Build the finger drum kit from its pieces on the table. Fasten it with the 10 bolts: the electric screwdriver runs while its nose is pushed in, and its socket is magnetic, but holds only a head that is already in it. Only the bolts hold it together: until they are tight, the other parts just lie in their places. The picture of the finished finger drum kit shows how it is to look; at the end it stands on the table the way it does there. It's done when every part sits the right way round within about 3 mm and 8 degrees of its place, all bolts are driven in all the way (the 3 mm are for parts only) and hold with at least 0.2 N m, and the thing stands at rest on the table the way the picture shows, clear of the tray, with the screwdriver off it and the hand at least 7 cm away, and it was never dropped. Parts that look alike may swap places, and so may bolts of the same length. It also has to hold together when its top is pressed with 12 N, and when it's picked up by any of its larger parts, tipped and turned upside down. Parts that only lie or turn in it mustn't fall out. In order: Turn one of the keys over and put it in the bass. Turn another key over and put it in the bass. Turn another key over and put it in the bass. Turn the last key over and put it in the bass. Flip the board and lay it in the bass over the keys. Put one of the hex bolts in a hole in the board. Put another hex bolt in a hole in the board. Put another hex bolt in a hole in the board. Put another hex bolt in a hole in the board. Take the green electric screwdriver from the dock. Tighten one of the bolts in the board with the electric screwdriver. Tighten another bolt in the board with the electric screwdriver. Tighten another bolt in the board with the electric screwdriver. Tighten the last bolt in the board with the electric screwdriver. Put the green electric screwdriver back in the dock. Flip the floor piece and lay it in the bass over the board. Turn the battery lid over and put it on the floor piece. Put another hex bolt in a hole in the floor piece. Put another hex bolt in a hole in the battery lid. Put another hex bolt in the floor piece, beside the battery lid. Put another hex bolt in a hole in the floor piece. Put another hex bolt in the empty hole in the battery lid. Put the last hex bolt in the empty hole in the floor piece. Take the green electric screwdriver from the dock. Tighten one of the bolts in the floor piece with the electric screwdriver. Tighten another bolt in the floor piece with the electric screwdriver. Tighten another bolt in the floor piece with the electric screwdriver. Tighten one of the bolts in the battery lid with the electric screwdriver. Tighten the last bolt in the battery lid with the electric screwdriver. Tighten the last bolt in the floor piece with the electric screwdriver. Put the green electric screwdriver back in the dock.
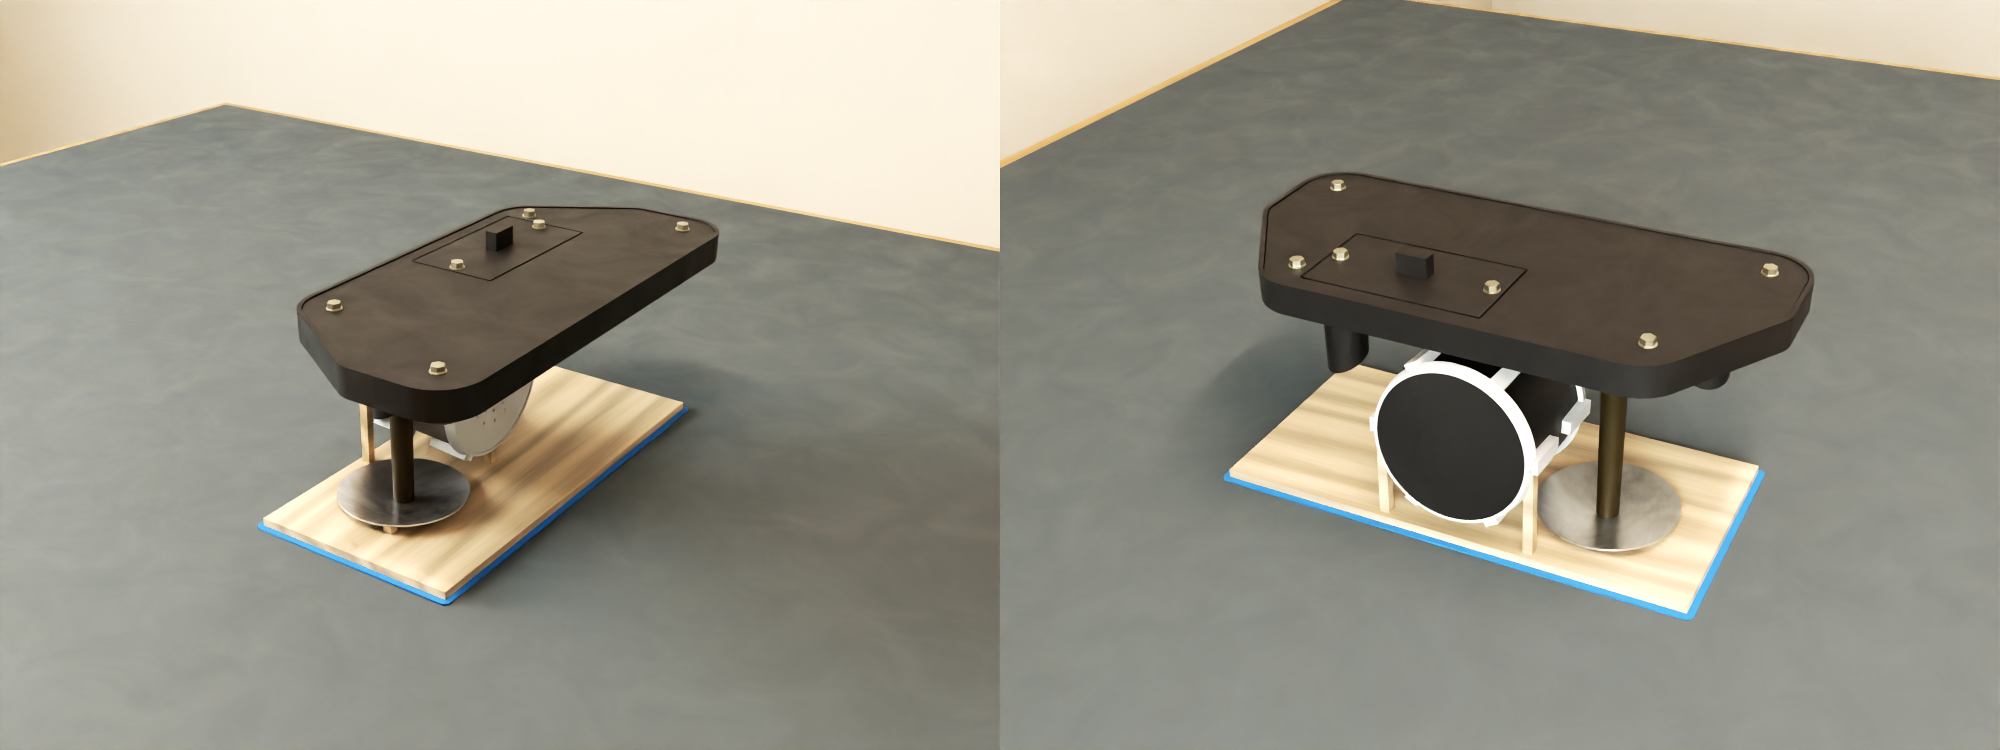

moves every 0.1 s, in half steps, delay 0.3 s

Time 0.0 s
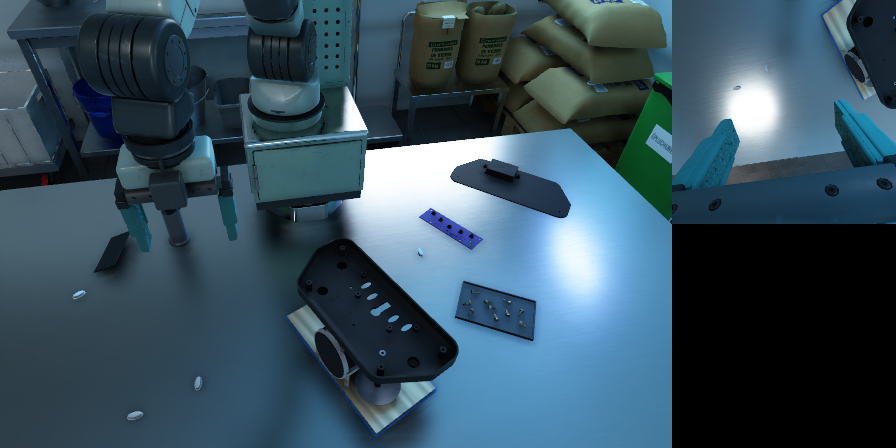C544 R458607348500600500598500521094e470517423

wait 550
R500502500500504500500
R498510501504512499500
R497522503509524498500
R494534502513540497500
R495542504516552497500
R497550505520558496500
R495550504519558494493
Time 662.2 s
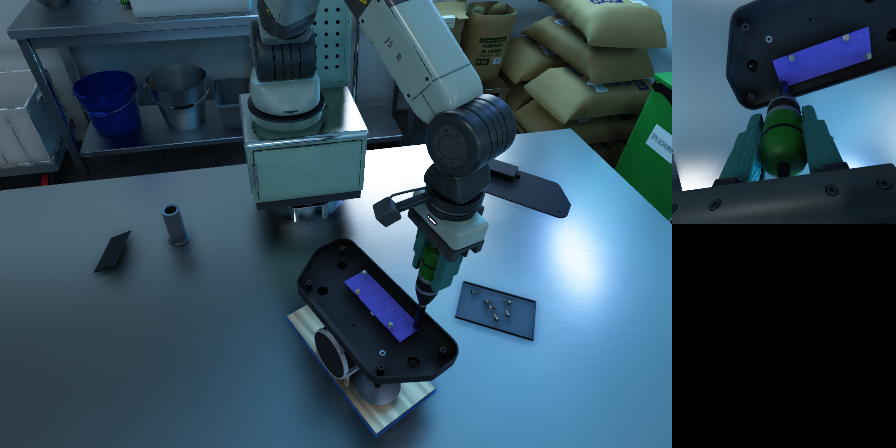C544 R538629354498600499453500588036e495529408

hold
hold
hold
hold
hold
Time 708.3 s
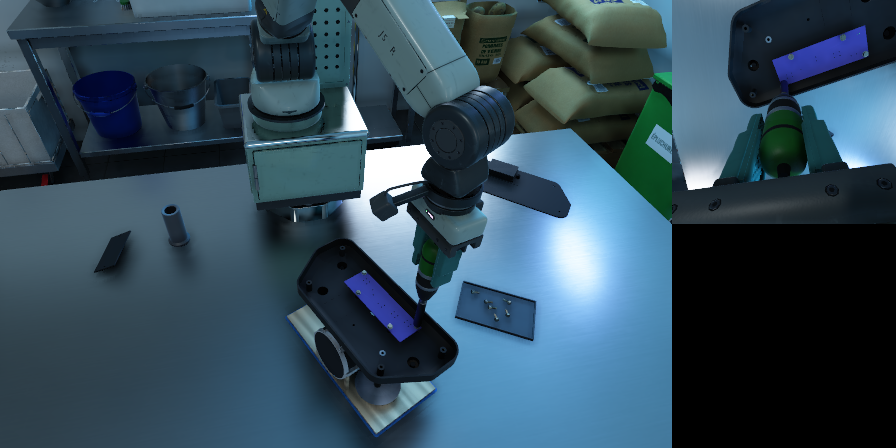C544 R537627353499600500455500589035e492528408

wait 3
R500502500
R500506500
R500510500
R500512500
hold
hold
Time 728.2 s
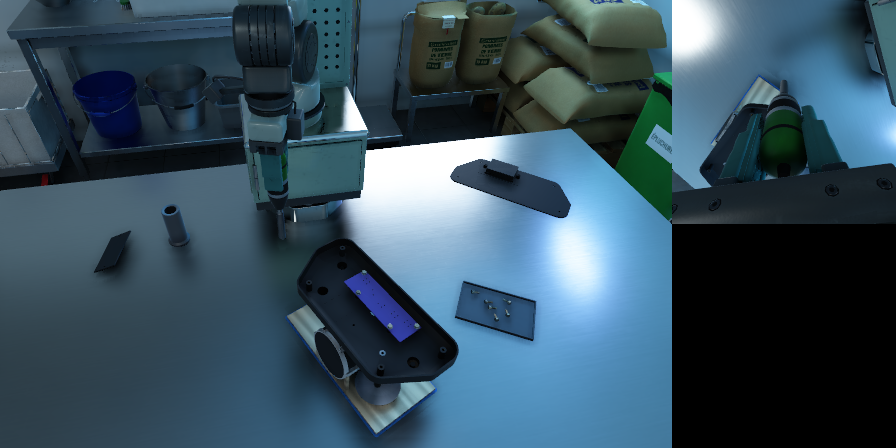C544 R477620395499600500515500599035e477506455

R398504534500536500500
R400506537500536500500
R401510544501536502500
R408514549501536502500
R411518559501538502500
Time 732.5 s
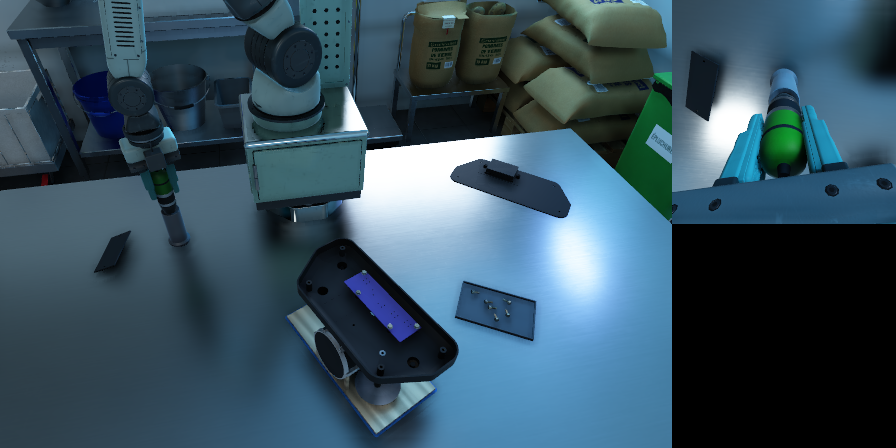C544 R415657430500600501586499550035e436520438

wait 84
R500500500500500500525
hold
hold
hold
R500500500
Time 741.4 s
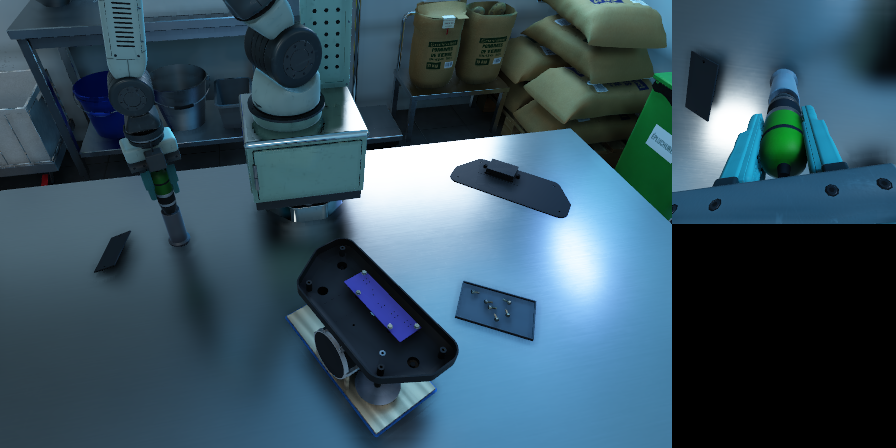C544 R415657430500600501586499550036e436520438

R500492500
R499482498
R499464498
R498448501
R498434501
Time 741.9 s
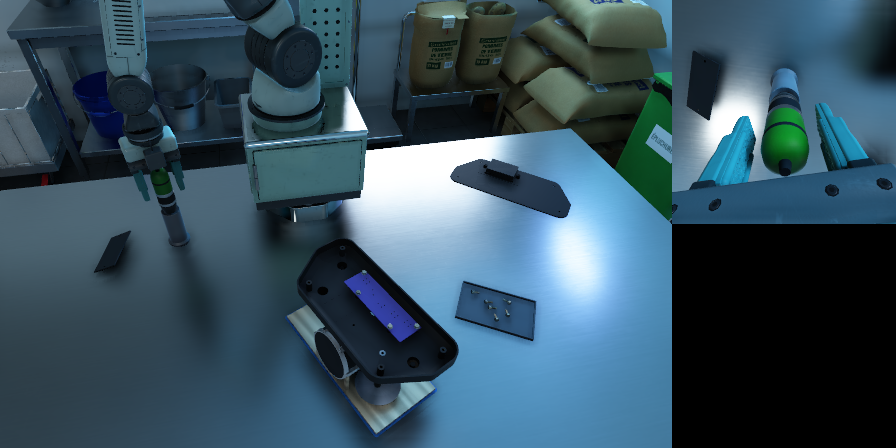C544 R415656430500600501586500550060e437519438

R500428500
R514426486501504502500
R530432464503508500500
R550446444504512502500
R565468434505514503500
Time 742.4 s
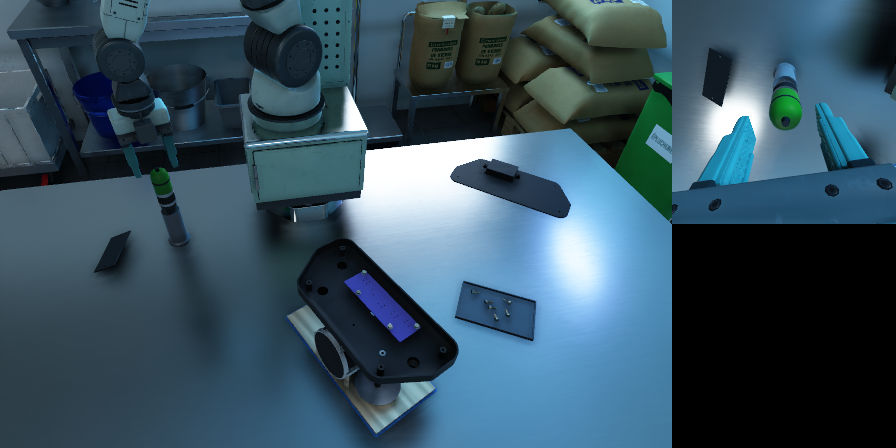C544 R415640430499600501587500550060e451511446

R572482431504516502500
R576484432503516500500
R582482439500516500500
R588478446499516498504
R592474454496516498500
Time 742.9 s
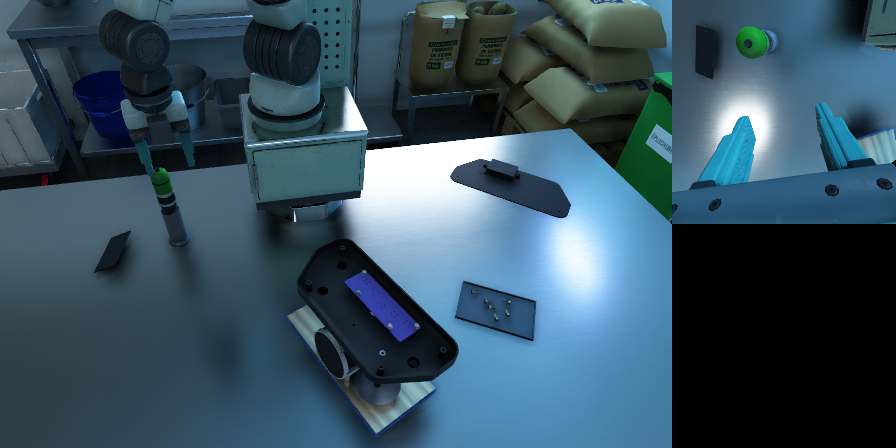C544 R431629414497600505592500539060e465507450

R594470459495516497508
R594472465495516497500
R598476470495516497509
R597482481496516498500
R597486488499516498508
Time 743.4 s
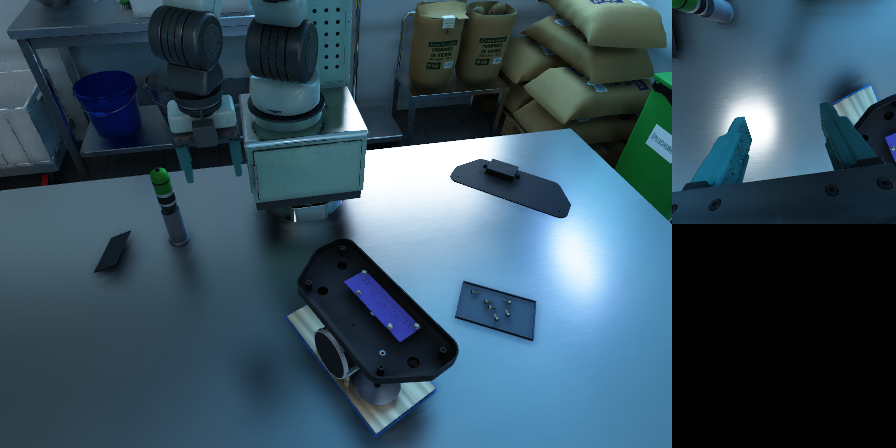C544 R455622400498600503597501525068e473506453

R603490494499516498500
R603492504499516498500
R604494514499516498500
R602498521499516498500
R601502532499516498500
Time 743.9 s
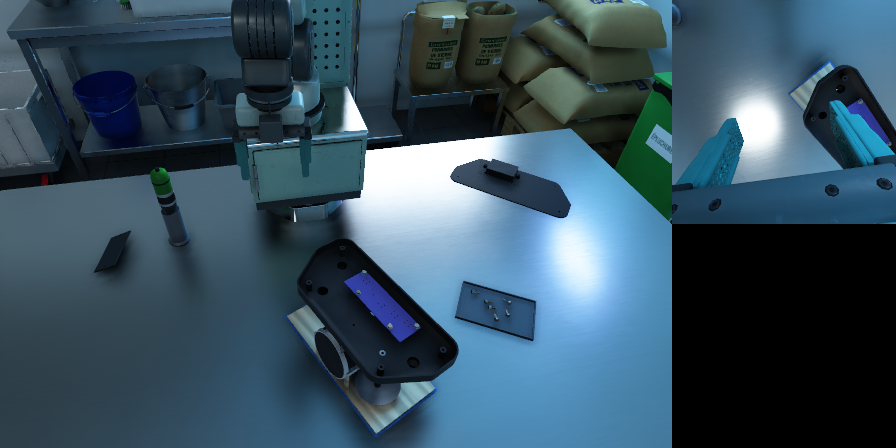C544 R482617397499600501599501510085e478505457

R597504543500516497506
R585504557502512499500
R575502567502510499500
R570504577502510499496
R566508581502510499500
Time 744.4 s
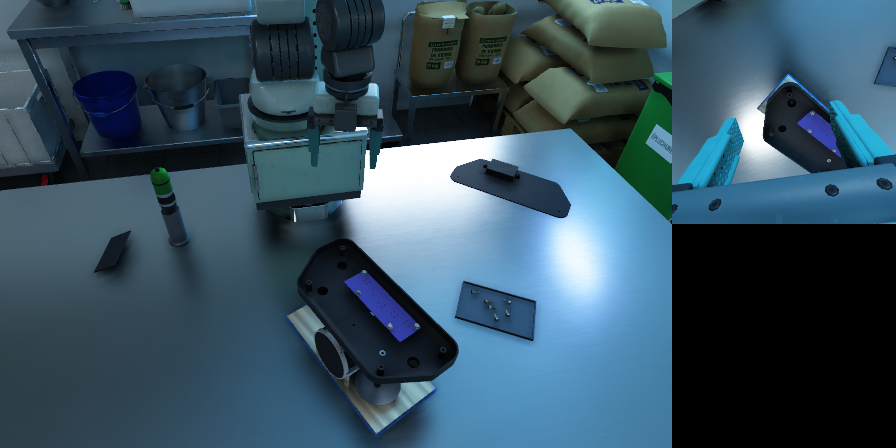C544 R509617405499600500600501495089e481505460

R563508580502508499500
R560506583503506497500
R558504587503506497500
R557504588503506497500
R559506591504506499500
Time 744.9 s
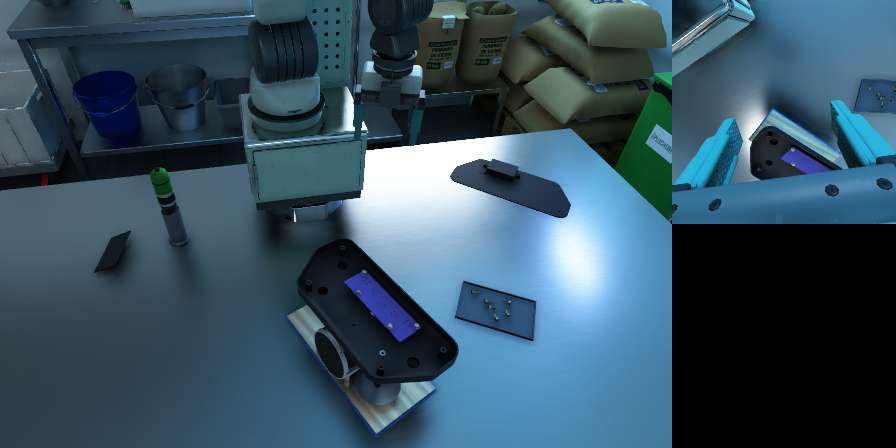C544 R528619426499600501599501487087e483505465

R561510587504506499500
R564514585506508498500
R564520582507508496500
R567524582509508498500
R570528580510508497500
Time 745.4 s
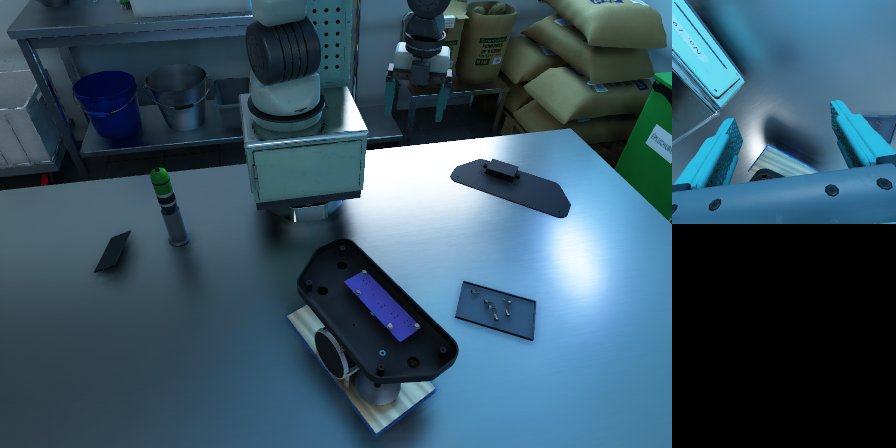C544 R543621450500600503598501481087e486505465

R574536571515508496500
R576544562518510493500e588538443
R580552550522512492500
R579558540525512489500
R580568532528512489500
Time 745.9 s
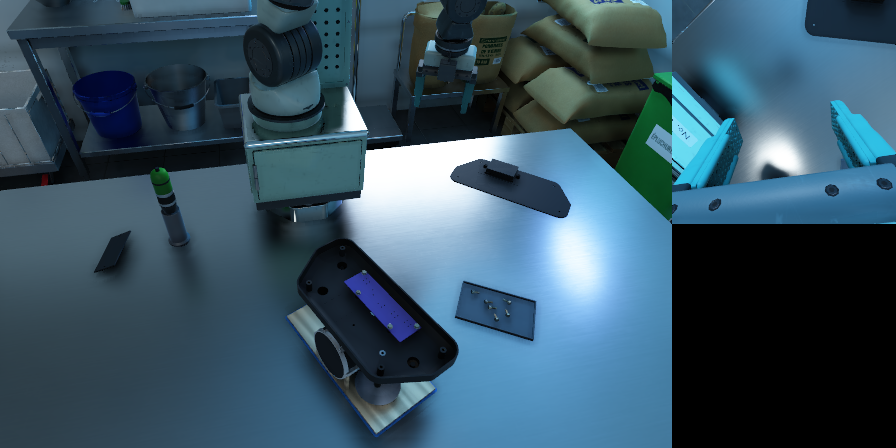C544 R562629471503599513597500474087e503510452

R579572525529510488500
R578572521530510485500
R576570519530512485500
R575574520531512484500
R573578522533510483500
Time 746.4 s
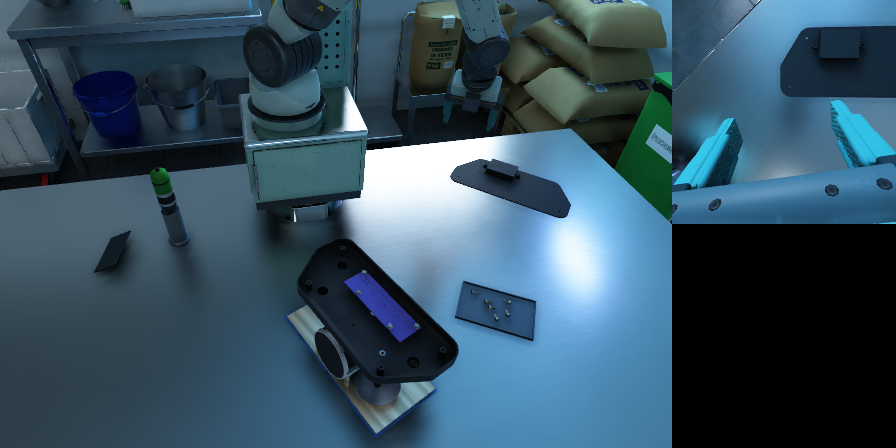C544 R583646482513593535593500464087e527526437

R568576521533510483500
R564574519533512483500
R561572516530510483500
R560570515528510484500
R547556512522508486500
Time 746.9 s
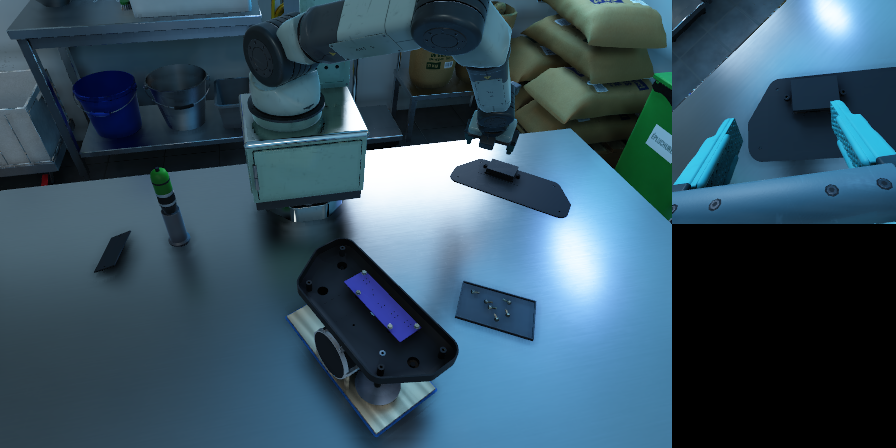C544 R600663488528578557590500456087e543559416

R532540507517506489500
R520524502510504494500
hold
hold
hold
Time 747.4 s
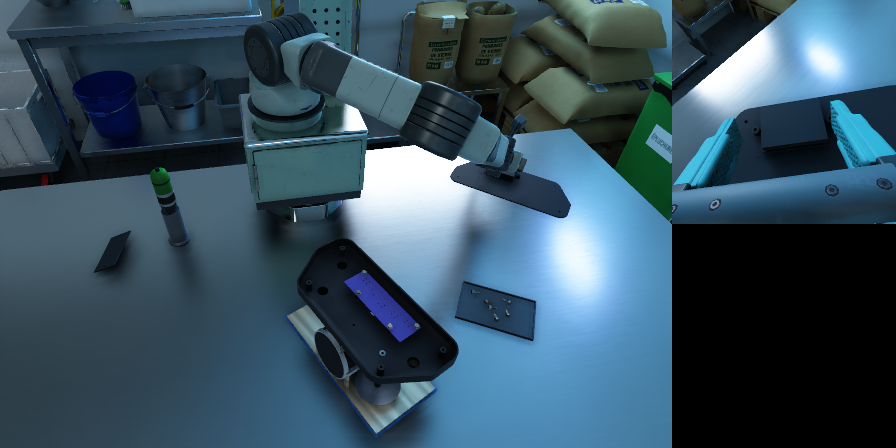C544 R614680493541558570586500450087e544597404

hold
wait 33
R500506500
R502516499
R503522500
R503524500
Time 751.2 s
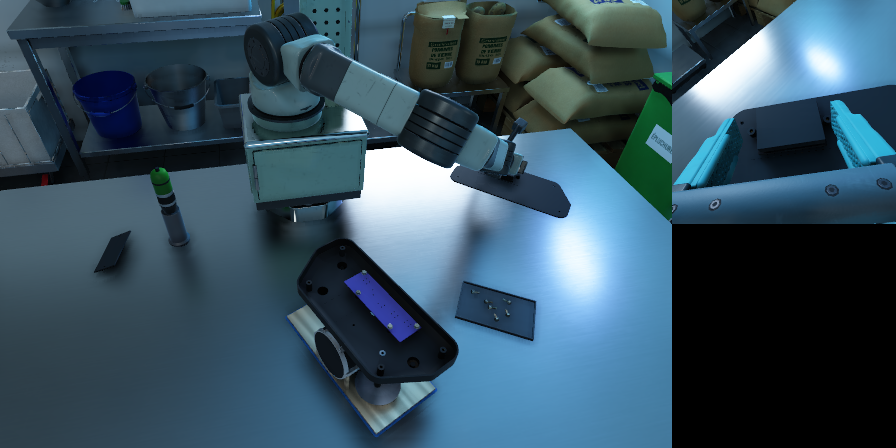C544 R615680493542557571586500449087e543600404

R500522500
R500522500
R502514499
hold
hold
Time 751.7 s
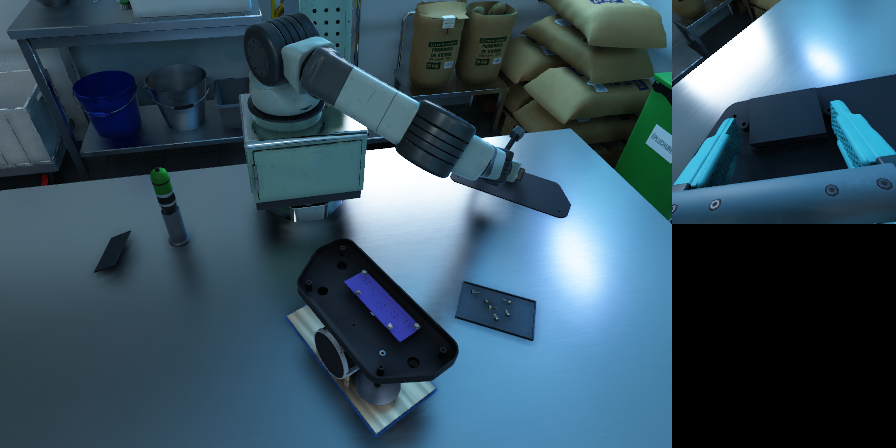C544 R615686493541557571586500449087e543605404

R500500500497500500460
R500500500497500500460
R500500500500500500460
R500500500501500502460
R500500500500500500490
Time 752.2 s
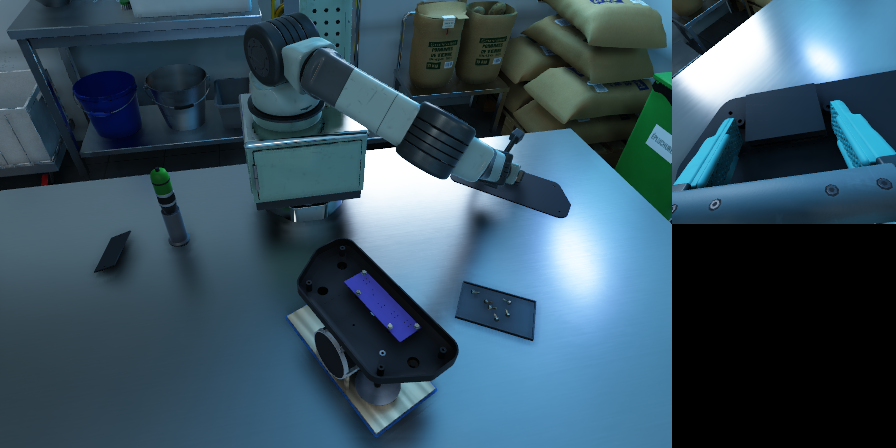C544 R615687493542558570586499449085e543606405

R500500500500500500490
R500500500500500500490
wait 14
Re495510497
hold
hold
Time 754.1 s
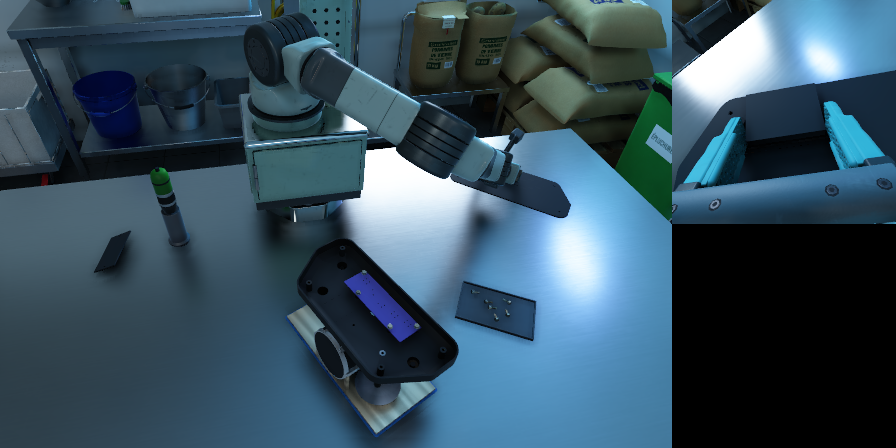C544 R615687493542558570586500449076e544606405

R500492500
R499480498
R494474500488496505500
R489476499472488513500e547384549
R486476499459482519500
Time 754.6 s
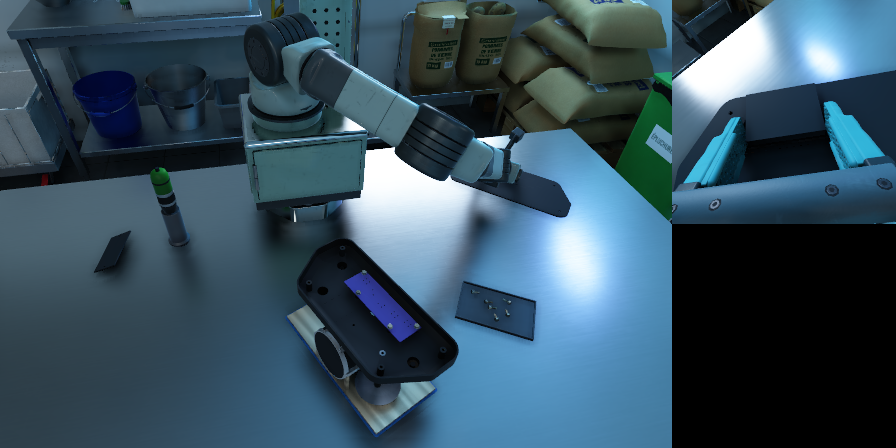C544 R615686493542558570586500449076e543607404

R486476496453480522500
R486474493449480520500
R487480490447480518500
R488484492449480517500e524422627
R488488492448480516500
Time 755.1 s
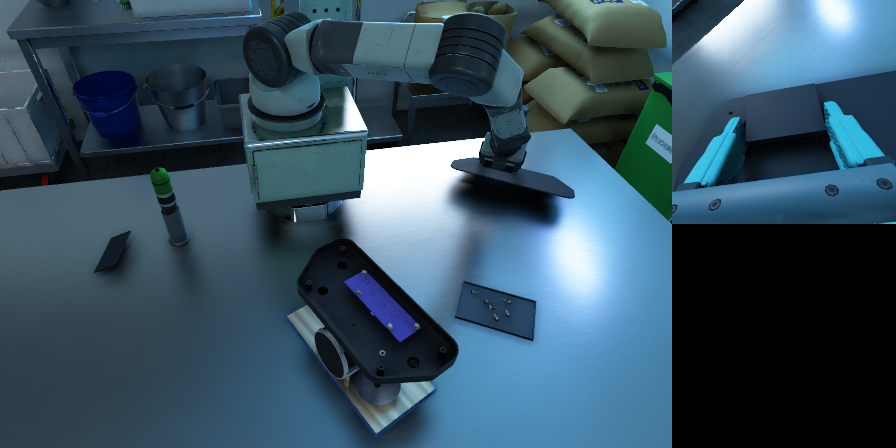C544 R611680492523582552592499461076e553578420

R488492489446480514500
R489496491445478513500
R491500489445478510500
R492500488447480506500e503504608
R492500491446480504500
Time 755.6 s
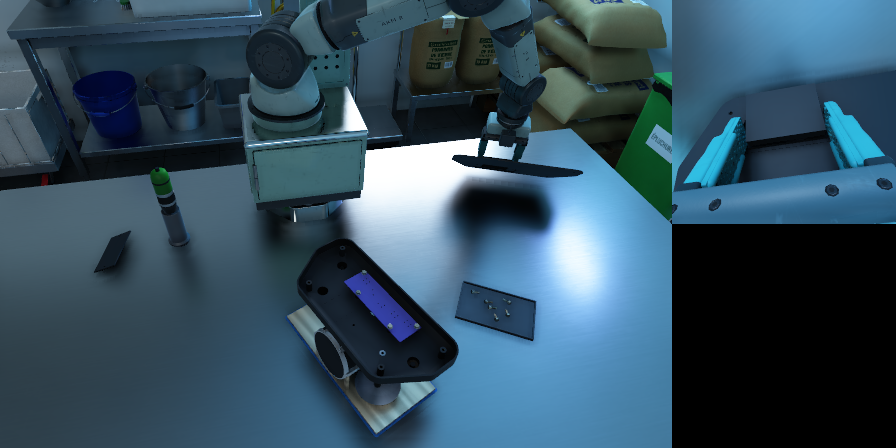C544 R608677489503599510598499480076e559558453

R492502491444480503500
R492504491443478501500
R494504492445478500500
R495504494448480497500
R496502493453482498500
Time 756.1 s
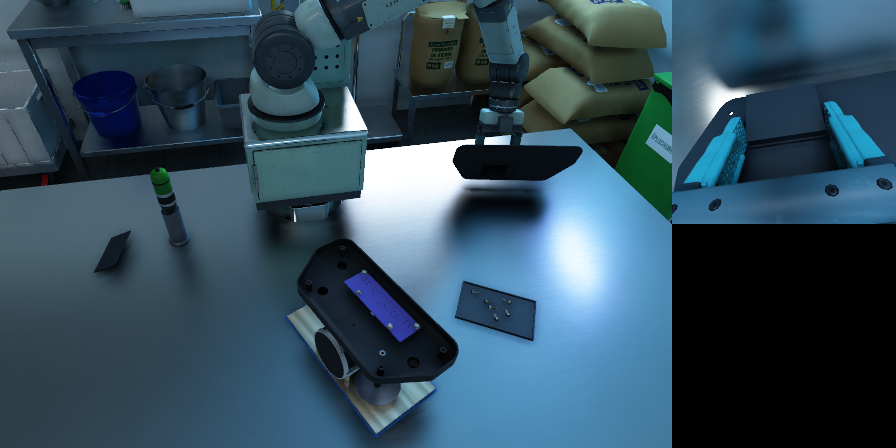C544 R606677487501592462600498499076e560559483

R496510495466488500500e495544549
R499518498482494500500
R499516498493496498500
R500508500
R500502500500500500500
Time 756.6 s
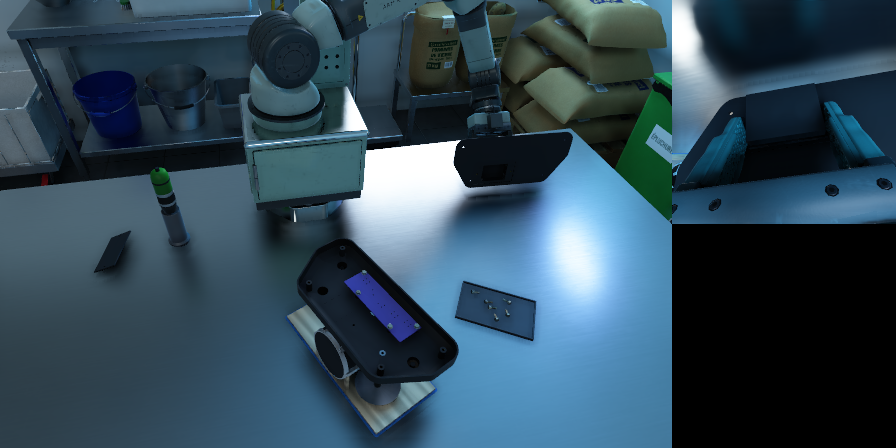C544 R605679485510570430599500515076e557570505

hold
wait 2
R500502500500500500514
R500502500500500500510
hold
hold
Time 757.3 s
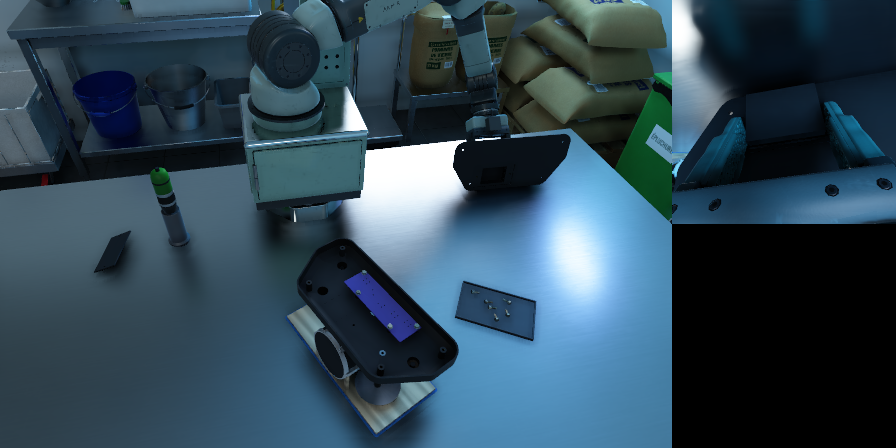C544 R605680485511569429599500516076e557572506

Re504500489
Re514502470
Re521504453
Re523508449
Re523512447
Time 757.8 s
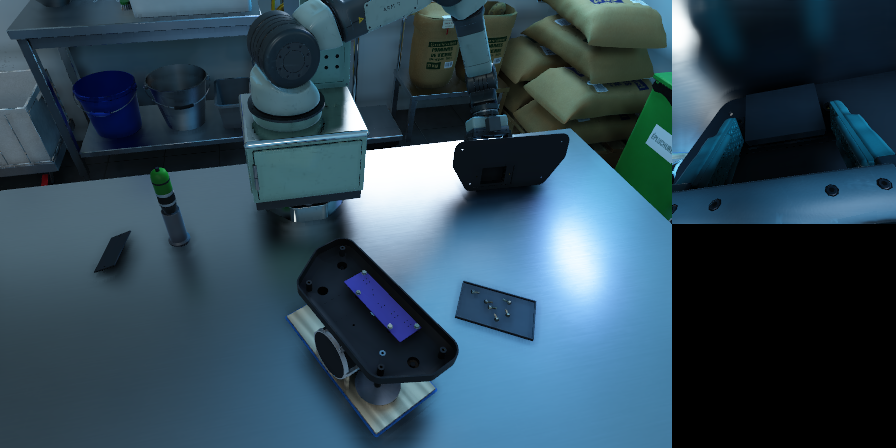C544 R605681485511569429599500516086e558572505

Re521516448
Re518518448
R498494501e515514456
R497480505
R496466514
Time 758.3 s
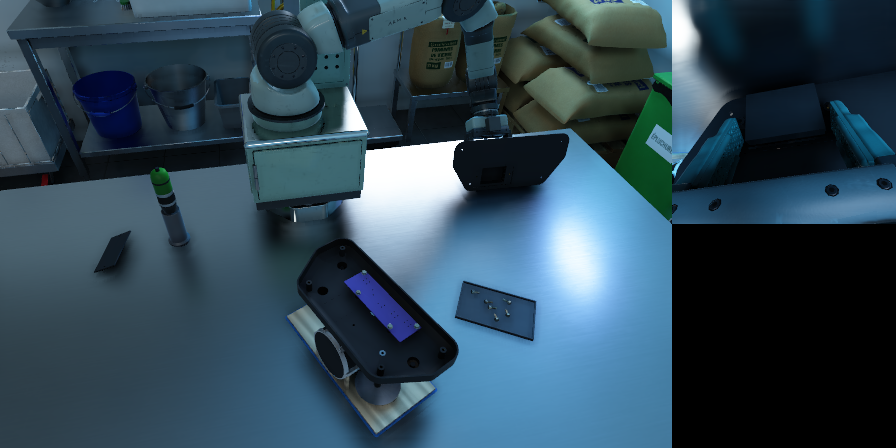C544 R605680485511569429599500516086e563575492

R497458524
R496460529
R497464537
R495474544
R492492549e497510524
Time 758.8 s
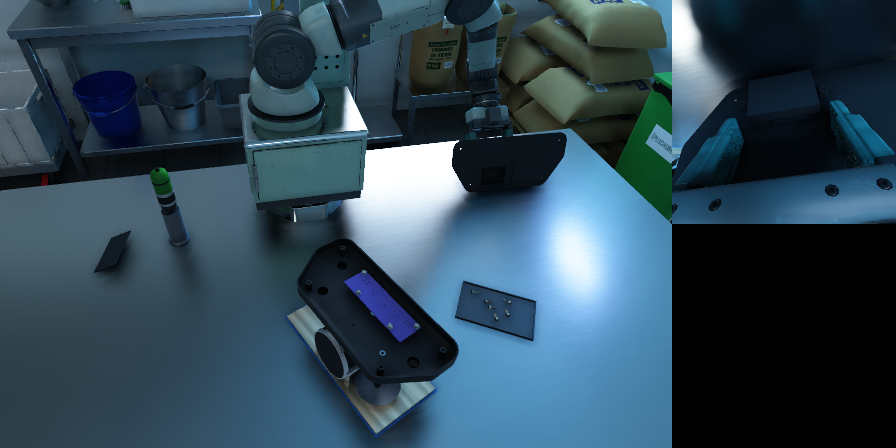C544 R604674488512569429599500516086e564573487

R492508552
R492520546
R492530546
R494536539
R493540532
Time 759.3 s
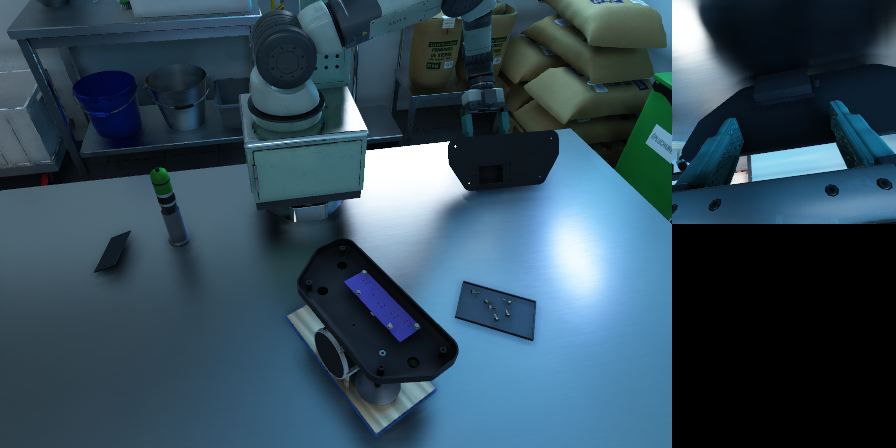C544 R603669499511569429599500516086e562572493

R493544529
R495546528
R496546529
R496542532e494550521
R494528539
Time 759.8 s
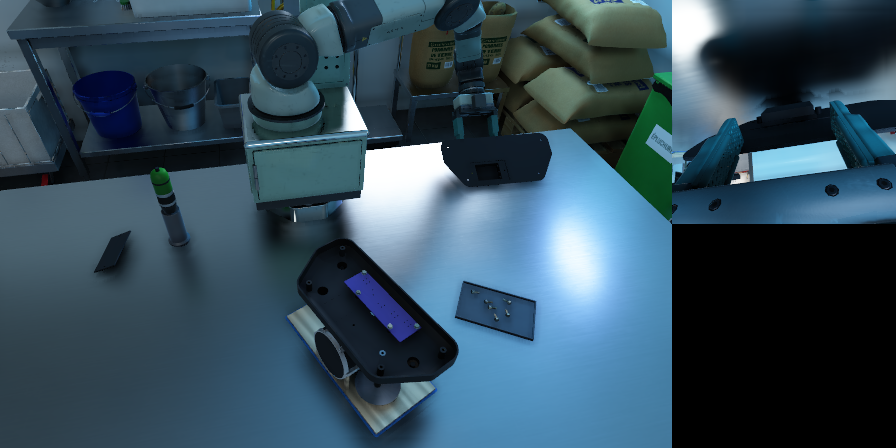C544 R601679510511569429599500516086e561583502

R494516545e489536525
R495506541
R495502528e493520511
R497500515
hold
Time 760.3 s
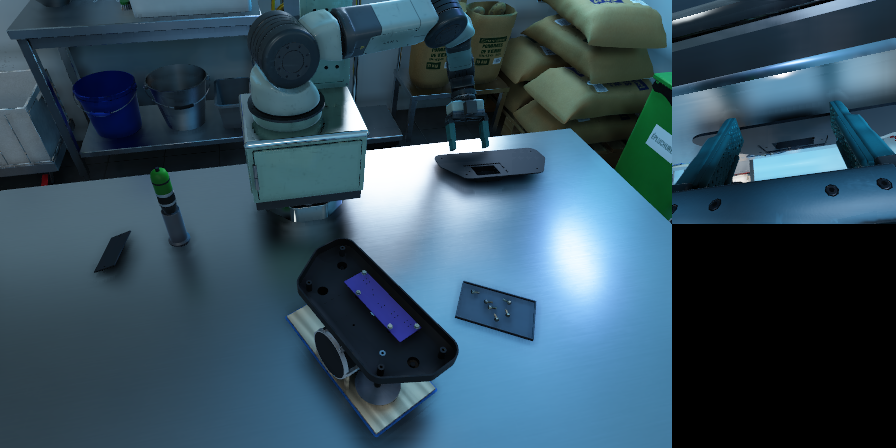C544 R599688520511569429599500516086e559595509

hold
hold
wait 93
R500494500
R497484500500500500473
R502476490505488503500
